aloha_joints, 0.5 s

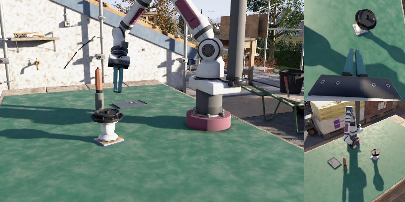R joints 42 29 111 18 69 9, 327 -126 141, 20 52 -83, 98 -13 15, 6. Camera 615 1044 391, -33 -91 -24, -94 34 -1
[0.735, 0.504, 1.940, 0.308, 1.212, 0.154, 0.07]

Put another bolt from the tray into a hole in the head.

[0.626, 0.780, 1.897, 0.601, 1.553, -0.063, 0.00]
